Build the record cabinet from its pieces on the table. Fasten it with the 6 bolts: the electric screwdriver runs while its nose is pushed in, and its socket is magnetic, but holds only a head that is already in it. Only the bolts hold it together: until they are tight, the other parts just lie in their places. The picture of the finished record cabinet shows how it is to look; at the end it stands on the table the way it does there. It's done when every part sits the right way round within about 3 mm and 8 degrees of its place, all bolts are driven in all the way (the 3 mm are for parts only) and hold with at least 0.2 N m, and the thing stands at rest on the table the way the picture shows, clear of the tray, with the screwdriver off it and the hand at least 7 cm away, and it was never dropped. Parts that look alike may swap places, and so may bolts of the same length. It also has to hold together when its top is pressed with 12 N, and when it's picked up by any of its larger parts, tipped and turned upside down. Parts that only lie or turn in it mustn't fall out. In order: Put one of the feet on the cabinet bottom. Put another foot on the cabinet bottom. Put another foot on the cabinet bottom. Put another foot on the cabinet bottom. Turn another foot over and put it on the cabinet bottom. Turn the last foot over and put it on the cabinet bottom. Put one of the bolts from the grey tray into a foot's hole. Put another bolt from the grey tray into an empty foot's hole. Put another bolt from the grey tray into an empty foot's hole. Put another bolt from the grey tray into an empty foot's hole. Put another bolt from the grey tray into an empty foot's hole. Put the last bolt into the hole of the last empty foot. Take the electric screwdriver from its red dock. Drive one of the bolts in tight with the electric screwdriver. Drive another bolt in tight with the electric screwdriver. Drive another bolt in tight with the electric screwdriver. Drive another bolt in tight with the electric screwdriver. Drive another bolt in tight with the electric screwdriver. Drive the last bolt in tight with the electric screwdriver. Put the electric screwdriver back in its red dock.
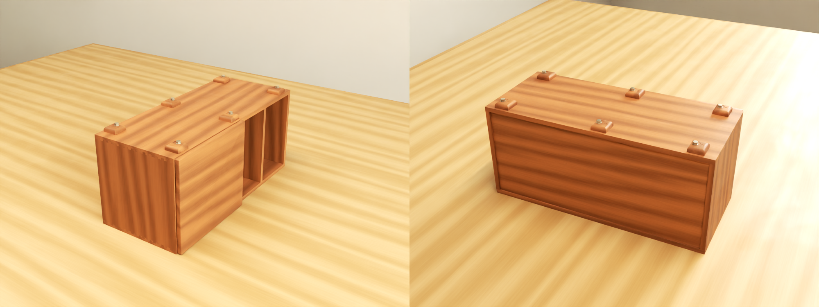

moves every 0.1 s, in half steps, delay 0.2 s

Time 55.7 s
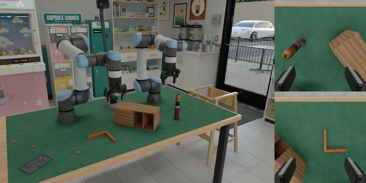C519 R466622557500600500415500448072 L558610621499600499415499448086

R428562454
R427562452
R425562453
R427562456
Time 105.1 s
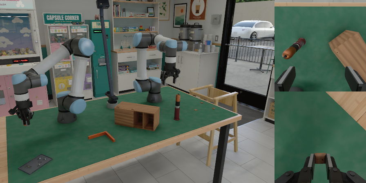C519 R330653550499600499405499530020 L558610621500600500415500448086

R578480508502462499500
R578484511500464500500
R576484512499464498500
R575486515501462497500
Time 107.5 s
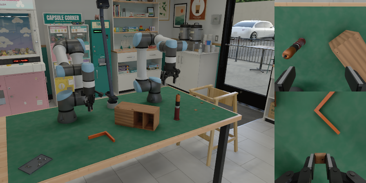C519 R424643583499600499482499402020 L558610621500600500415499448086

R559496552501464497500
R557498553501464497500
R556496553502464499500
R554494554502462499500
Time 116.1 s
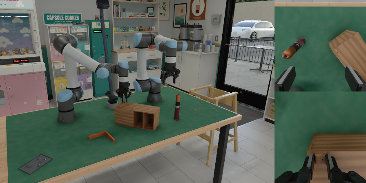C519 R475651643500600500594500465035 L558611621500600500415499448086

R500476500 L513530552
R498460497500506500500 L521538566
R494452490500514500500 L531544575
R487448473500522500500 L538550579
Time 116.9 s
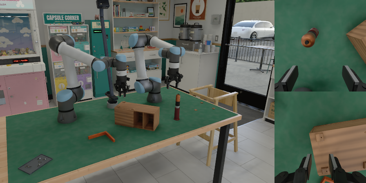C519 R471637636501600500585499447032 L569626647499600499414498448063

R469466437499536503500 L559552563
R468468435498536501500 L562552561502500499500
R467468434498536501500 L564552560
R468470435499536503500 L566550555
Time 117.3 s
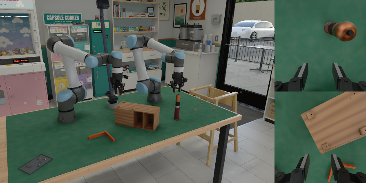C519 R464629622501600500568500426040 L582638661499600499414499448046

R468470435499536503500 L568550551
R468470431498536501500 L573552548
R468472431498536501500 L577552546
R466474432499536503500 L578550541
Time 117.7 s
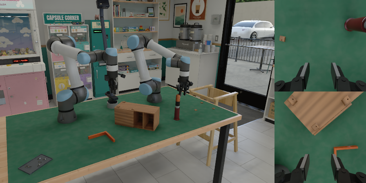C519 R457622608501600500546500411040 L596649673499600499414499448040

R467474434499536503500 L580548535
R469476433498536501500 L578546527
R469476433500536500500 L573542523
R470476439500532500500 L562532516
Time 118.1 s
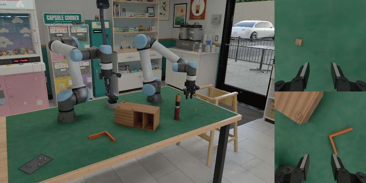C519 R450616594500600500520500402040 L613660682499600499414499448040

R471478445499530503500 L551526508
R478482453499526503500 L540518505
R483486462498520501500 L527512503
R486490471498514501500 L516506500
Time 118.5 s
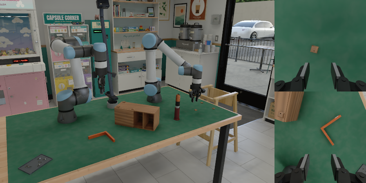C519 R443611581501600500496500400040 L625667685499600499414499448040

R488492479498512501500
R493498488
R497500495500502500500 L500500500
hold
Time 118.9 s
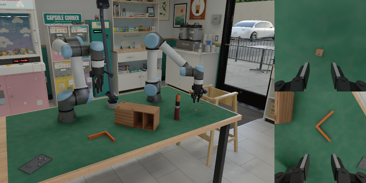C519 R441609575500600499485499401040 L628668685500600499414500448040

hold
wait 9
L500504500500502500494
L501512502500506500500
L501522502500510500500
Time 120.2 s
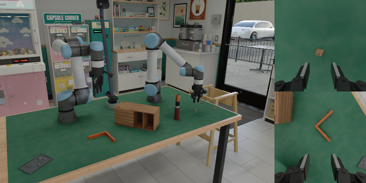C519 R440609575500600499485499401040 L628668685500600499414500448040

L501532502500516500500
L501538502500520500500
L499542503500522500500
L501538502500522500500
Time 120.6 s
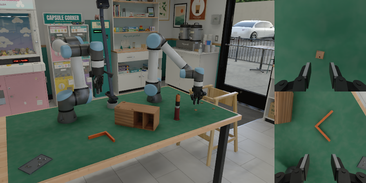C519 R440609575500600499485499401040 L628673685500600499410500457034

L500532500500518500500
L500526500500512500500
L500520500499506498500
L500516500
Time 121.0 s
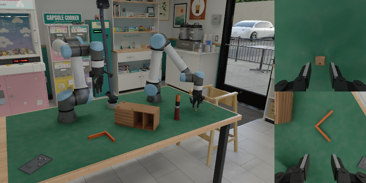C519 R440609575500600499485499401040 L628681686500600500405499470034

hold
hold
hold
hold
hold
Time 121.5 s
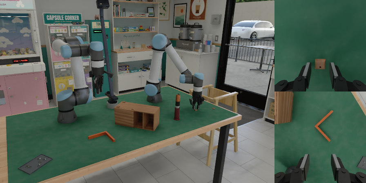C519 R440609575500600499485499401040 L629683686500600499404500472034

hold
L500502500
L500506500
L500508500
L499508498
L499508498
L500506500
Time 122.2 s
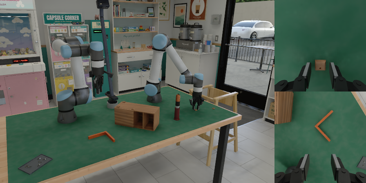C519 R440609575500600499485499401040 L629685686500600499404500472034

L501504502
L500502500
L500504500
L500504500
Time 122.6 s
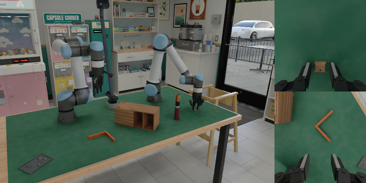C519 R440609575500600499485499401040 L629686686500600499404500472034

L500500500
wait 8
L500500500500500500490
hold
hold
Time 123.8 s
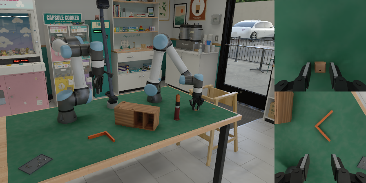C519 R440609575500600499485499401040 L629686686500600499404500472033

hold
L500502500500502500496
hold
L500502500500500500500
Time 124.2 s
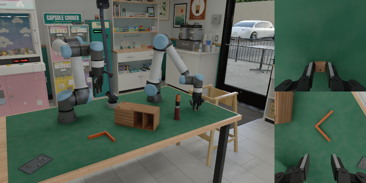C519 R440609575500600499485499401040 L629686686500600499404500472021

L500502500500500500493
hold
hold
L500490500500500500504
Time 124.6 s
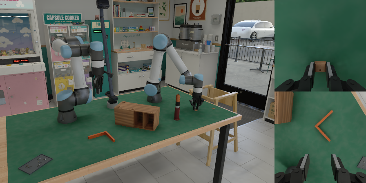C519 R440609575500600499485499401040 L629686686500600499404500473020

L500476500
L497458502500506500500
L490446503500514500500
L469448506500524500500
L441458513501532502500
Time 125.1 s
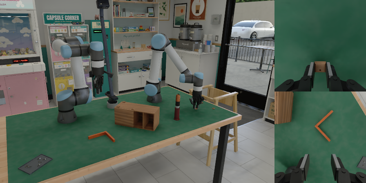C519 R440609575500600499485499401040 L628681686500600499403500474020

L424476516501536502500
L417488515501538502500
L413496513501538502500
L414498510501536502500
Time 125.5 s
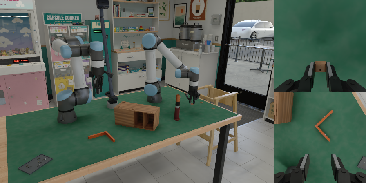C519 R440609575500600499485499401040 L617672688501600499400501496020

L413496505501538502500
L415492500501538502500
L415488493501536502500
L412486488501536502500
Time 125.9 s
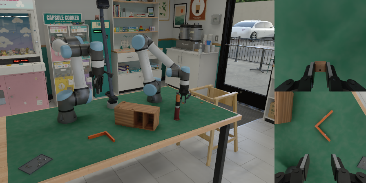C519 R440609575500600499485499401040 L598671690501600499403501524020

L416482481499536503500
L416478474499538503500
L419474468499538503500
L425474462499538503500
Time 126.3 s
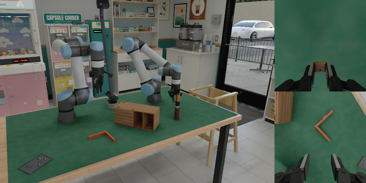C519 R440609575500600499485499401040 L580668688501600500413501549020

L428474454499538503500
L430474450499538503500
L434474445498536501500
L440474440498536501500
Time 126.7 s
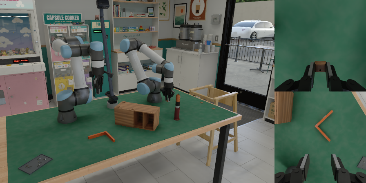C519 R440609575500600499485499401040 L563662680500600500431500572020

L445472435499538503500
L450472432499538503500
L454472427499536503500
L459472424499536503500
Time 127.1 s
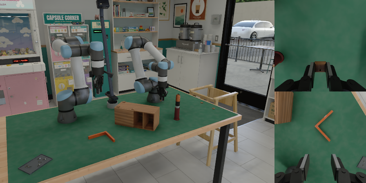C519 R440609575500600499485499401040 L550657668500600500453500588020

L464468421498538501500
L470466423498538501500
L474462423498538501500
L480462424499536503500
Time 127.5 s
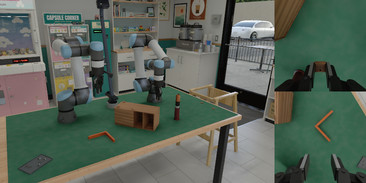C519 R440609575500600499485499401040 L541650653500600500479500598020

L483464418499536503500
L487470420498536501500
L489480424498534501500
L494494432498530501500
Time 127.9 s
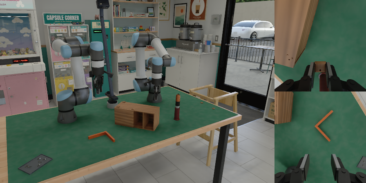C519 R440609575500600499485499401040 L536642636500600500507500600020

L496516452500524500500
L499530473500520500500
L500532491498512501500
L501526497
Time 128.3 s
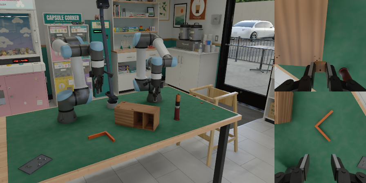C519 R440609575500600499485499401040 L534641622500600500530500595020

L500516500
hold
hold
hold
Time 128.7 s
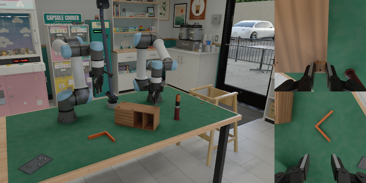C519 R440609575500600499485499401040 L534646620499600500535500594020

L500500500500502500500
hold
hold
hold
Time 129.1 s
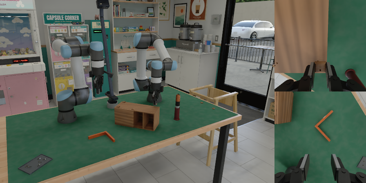C519 R440609575500600499485499401040 L534646620499600500536501593020

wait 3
L503502501
L504506500
L504510500
L504510500
L506510499501500497500
L505510497
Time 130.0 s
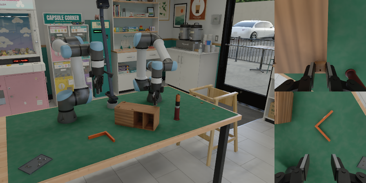C519 R440609575500600499485499401040 L535647620499600500536501593020

L503508498
L502506499
L500506500
L500506500
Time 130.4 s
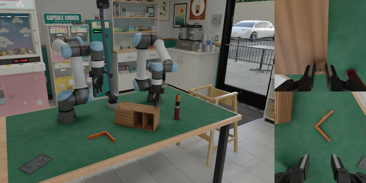C519 R440609575500600499485499401040 L536650620500600500536500593020

L500504500
L500504500
hold
L500504500
